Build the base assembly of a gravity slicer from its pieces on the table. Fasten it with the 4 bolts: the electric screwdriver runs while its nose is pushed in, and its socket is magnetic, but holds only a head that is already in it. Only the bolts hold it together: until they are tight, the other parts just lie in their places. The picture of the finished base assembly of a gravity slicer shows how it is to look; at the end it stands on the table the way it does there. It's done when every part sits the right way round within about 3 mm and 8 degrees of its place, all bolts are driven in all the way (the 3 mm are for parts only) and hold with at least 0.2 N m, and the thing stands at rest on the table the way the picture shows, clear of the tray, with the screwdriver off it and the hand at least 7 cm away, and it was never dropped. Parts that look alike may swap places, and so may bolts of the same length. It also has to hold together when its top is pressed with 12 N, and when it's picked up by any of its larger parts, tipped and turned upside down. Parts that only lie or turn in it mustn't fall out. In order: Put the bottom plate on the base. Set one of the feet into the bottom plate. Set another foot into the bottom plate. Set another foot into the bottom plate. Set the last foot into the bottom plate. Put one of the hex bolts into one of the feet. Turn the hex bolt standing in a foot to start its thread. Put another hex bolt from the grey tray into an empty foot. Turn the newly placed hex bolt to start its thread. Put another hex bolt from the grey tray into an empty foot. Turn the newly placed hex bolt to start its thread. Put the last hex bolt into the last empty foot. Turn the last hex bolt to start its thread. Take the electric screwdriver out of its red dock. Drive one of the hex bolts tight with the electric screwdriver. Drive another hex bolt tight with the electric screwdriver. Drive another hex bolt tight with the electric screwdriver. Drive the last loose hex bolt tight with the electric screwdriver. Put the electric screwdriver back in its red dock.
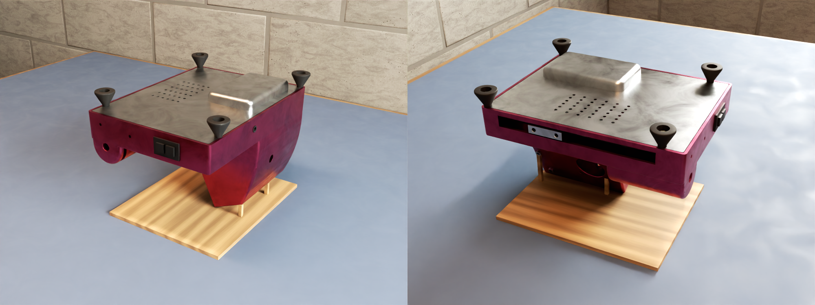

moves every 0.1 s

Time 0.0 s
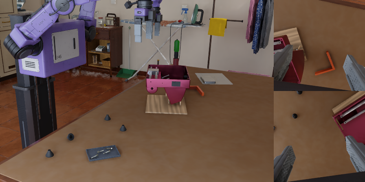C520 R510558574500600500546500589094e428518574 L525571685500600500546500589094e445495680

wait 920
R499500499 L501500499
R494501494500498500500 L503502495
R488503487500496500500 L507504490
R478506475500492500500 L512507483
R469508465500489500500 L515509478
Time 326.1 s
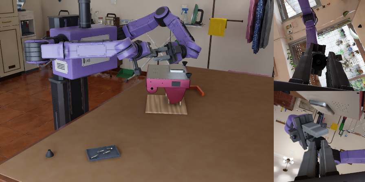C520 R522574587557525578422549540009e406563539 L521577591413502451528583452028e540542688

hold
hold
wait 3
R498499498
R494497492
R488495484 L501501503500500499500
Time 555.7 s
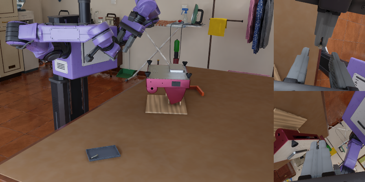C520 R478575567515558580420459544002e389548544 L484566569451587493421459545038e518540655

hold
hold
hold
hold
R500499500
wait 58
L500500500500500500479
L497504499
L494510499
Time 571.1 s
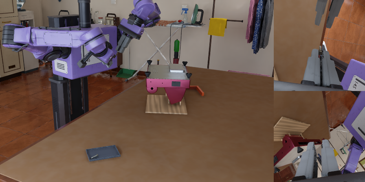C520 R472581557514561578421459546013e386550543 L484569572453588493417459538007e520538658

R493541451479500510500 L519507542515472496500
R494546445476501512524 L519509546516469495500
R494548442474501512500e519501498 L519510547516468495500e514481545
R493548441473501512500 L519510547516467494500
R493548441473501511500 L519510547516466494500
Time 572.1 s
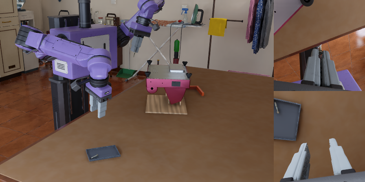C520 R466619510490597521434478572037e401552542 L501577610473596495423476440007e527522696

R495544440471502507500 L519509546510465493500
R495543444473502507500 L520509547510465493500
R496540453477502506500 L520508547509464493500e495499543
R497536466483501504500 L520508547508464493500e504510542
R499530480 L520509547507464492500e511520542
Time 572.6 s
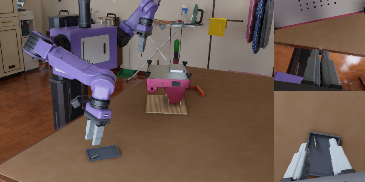C520 R464636489480597488437497578037e408558541 L509581629485599497462491408007e525520714

R500523491 L520509547506464492500e513525541
L519509547506464492500e513530541
L518510544505466492500e512531538
L516513539504470493500e510530533
L513516530503477494500e509527524
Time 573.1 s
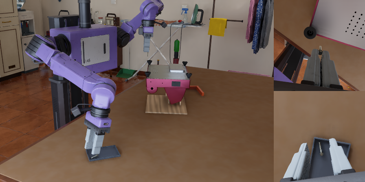C520 R464642486480597484437500578037e410561540 L516585648496600499510499401007e530532731

L508520518502486496500
L504519508501493498500
hold
hold
L500501500
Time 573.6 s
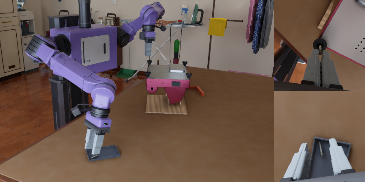C520 R464642486480597484437500578037e409561540 L519591653500600500523500403007e532538735

hold
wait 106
L500501500
L501503501
L501505501
L501507501
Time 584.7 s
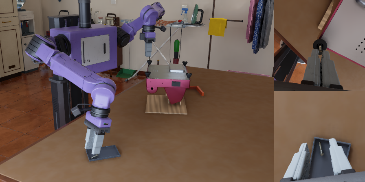C520 R464642486480597484437500578037e409561540 L519592653500600500523500403007e532538735

L500506501
L500504501
hold
R500500500 L500501500
hold
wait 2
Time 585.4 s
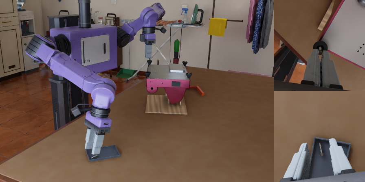C520 R464642486480597484437500578037e410561540 L519594653500600500523500403007e533539735

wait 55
L499501500
L498503500
L498505500e503504498
L500506500
L500506500
L501505500
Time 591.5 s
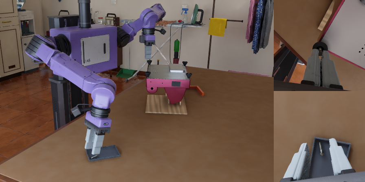C520 R464642486480597484437500578037e410561540 L519596653500600500523500403007e534540735

L500505500
L500505500
L499505500
L499504500
hold
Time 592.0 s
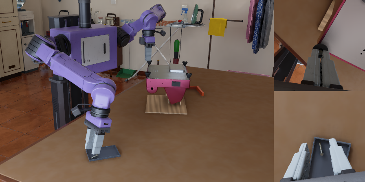C520 R464642486480597484437500578037e410561540 L518598653500600500523500403007e534541735

L500501500
hold
hold
hold
hold
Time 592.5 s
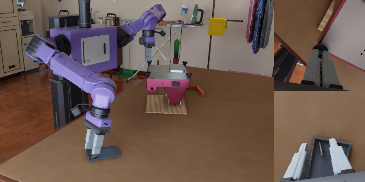C520 R464642486480597484437500578037e410561540 L519598653500600500523500403007e534541735

hold
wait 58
L500500500500500500514
L500500500500500500506
hold
hold
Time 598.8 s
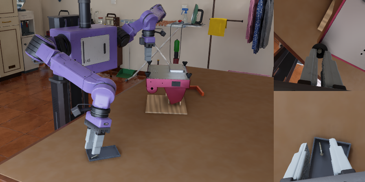C520 R464642486480597484437500578037e410561540 L518598653500600500523500403013e534541735

L500499500
L500496500
L502494501
L506495502
L508498502500492500487
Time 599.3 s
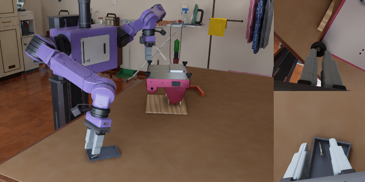C520 R464642486480597484437500578037e410561540 L519597653500600500523500403013e534541735

L507500501500472500500e498498502
L504500501500451500500e498497501
L501500500500437500500e499499500
L499500500500433500500e499499500
L499500500500432500500e499499500
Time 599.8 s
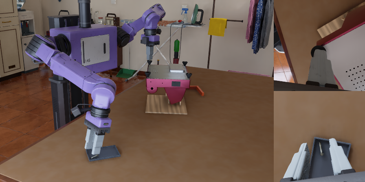C520 R464642486480597484437500578037e410561540 L521597653500600500576499435000e533541736

L500500500500432500500e500500500
L500500500500431500500e500499500
L500500500500431500500e500500500
L500500500500432500500e500501500
L500500500500432500500e501502500
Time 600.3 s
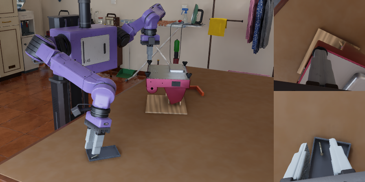C520 R464642486480597484437500578037e410561540 L520597653501600500596499528000e533540736

L500500500500432501500e500500501
L500500501500431501500e500500501
L500500501500431500500e500500501
L500500500500432500500e499499501
L500499500500432500500
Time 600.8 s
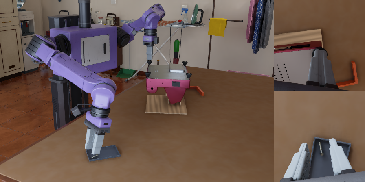C520 R464642486480597484437500578037e410561540 L520597653500600501529499596000e533540736

L500499500500432500500e491487501
L499499500500431500500
L499500500500440500500e489484500
L500502500500460499500
L501504500
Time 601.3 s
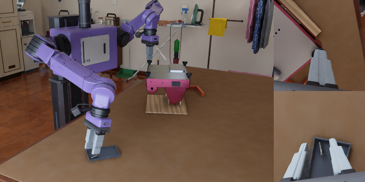C520 R464642486480597484437500578037e410561540 L520597653500600501444499583000e529534736

L501504500
L500503501500499500500
L500502501
hold
hold
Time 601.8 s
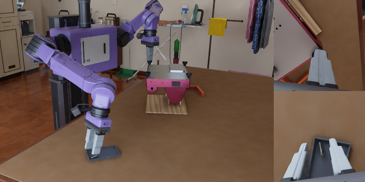C520 R464642486480597484437500578037e410561540 L520598653500600501439499579000e529534736

hold
hold
hold
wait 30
L500502500500505500500
L499502500500525500500
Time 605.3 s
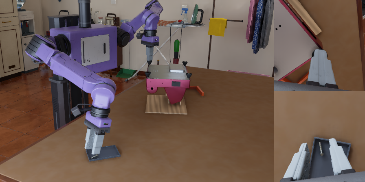C520 R464642486480597484437500578037e410561540 L520598653500600501441499581000e529534736

L499502499500547500500e512516499
L499502500500563501500
L500502499500569501500
L500502500500570500500e513520498
L500502500500571500500
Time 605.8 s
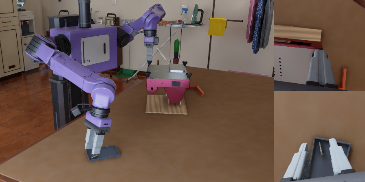C520 R464642486480597484437500578037e410561540 L519598653501600501526499597000e533541736

L500502500500571500500
L501502500500571500500e510516497
L500502499500571500500
L500502500500571500500
L500502500500571500500e508515497
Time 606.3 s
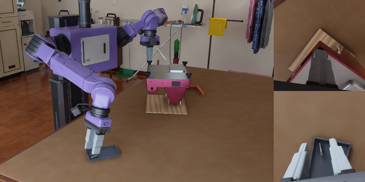C520 R464642486480597484437500578037e410561540 L520598653501600500596499529000e537547735

L500502500500570500500
L500503500500570500500
L500502500500571500500
L500502500500571500500e506514497
L500502500500571500500
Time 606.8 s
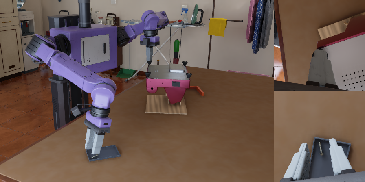C520 R464642486480597484437500578037e410561540 L520598653500600500575500434000e540552734

L500503500500571500500
L500503501500571500500
L500502501500571500500e505513498
L500502501500570500500
L500502500500570500500
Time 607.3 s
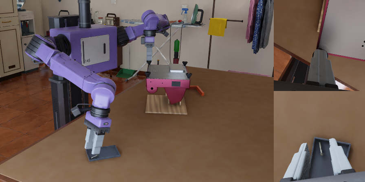C520 R464642486480597484437500578037e409561540 L521598653500600500484500401000e542557733

L500502500500571500500
L500502501500571500500e505514497
L500502501500571500500
L500502501500571500500
L500502500500571500500
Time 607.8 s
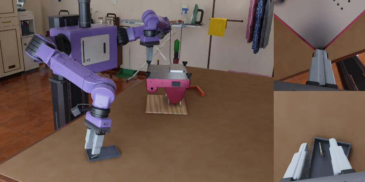C520 R464642486480597484437500578037e410560540 L520598653500600500408500462000e544561731

L500502500501571500500e504514495
L500502500501571500500
L501502500501571500500
L501502500500570501500
L501502500500570501500
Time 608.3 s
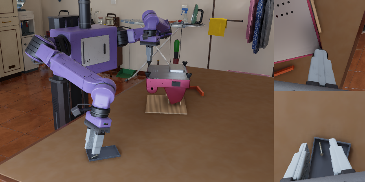C520 R464642486480597484437500578037e409561540 L520598652500600501419500558000e545566729

L500502500500565501500e504516494
L500502500500546500500
L500502500500525500500
hold
hold
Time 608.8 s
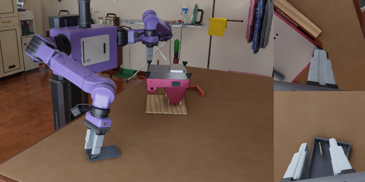C520 R464642486480597484437500578037e410561540 L520598653500600501458500591000e546570728

hold
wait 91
R500500500499500500473
R500503500 L500499500500499500500
R500507500 L500495500500497500500
R499511500 L500491500500493500500
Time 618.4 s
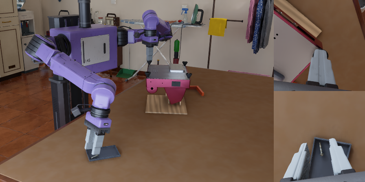C520 R464643486480597483437501578037e410561540 L520598653500600501457499590000e546570728

R499514499500499500500 L500490500500487500500
R498514499 L500490500500483500500
R499513499 L500491500500481500500
R499509500 L500491500500481500500
R500504500500500500489 L500491500500480500500
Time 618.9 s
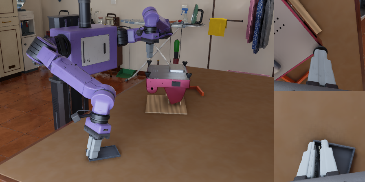C520 R464648486480597483436501577010e410563540 L520594652500600501438500578000e546566728

L500492500500482500500
L500493499500485500500
L501495499500490500500
L501498499500494500500
hold
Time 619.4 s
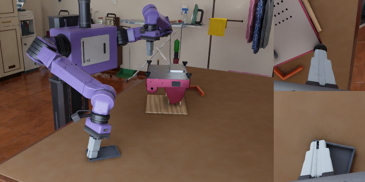C520 R464648486480597483436501577002e411563540 L520591652500600501424500565000e545563728

L500500500
hold
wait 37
R499498500
R499491500
R501480505502499500500 L499499498
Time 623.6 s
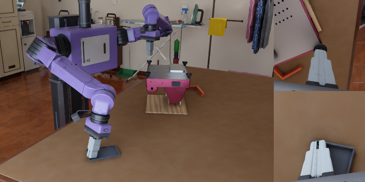C520 R464647486480597483436501577002e410563540 L520591652500600501423500564000e545563728

R503470513504496499500e488488500 L496497496499498499500
R507465527507492499500 L493495491497495498500
R511463541511488498500 L489492486495493497500
R514463551514484498500 L486489480492490496500
R516464557516482497500 L482485475490488495500
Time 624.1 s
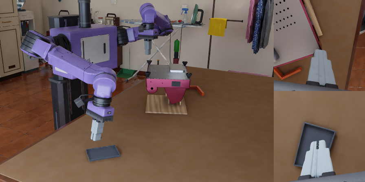C520 R467634497484598491428495569002e404556541 L517589648503600496419505558000e546561725

R517464559516481497500e488487503 L480483471489485494538
R517464561516481496500 L478481468488484494500e502482469
R517464561516481495500 L477480466487483494500
R517464561516481494500 L476479466485483495500
R517463561515481493500 L476479466485484496500
